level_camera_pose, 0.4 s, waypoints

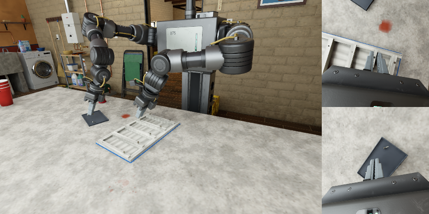R -362 348 771, -39 92 -2, 10 7 99, 2. L -110 341 709, -42 86 28, 56 0 83, 11. Base. Camera 388, -1 40 92, 100 3 0
R409587443461592498510507599002 L473585427458586528556500583011 B500500500

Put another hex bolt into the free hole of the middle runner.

R423584444501598481528518594000 L461571435450580533556500583011
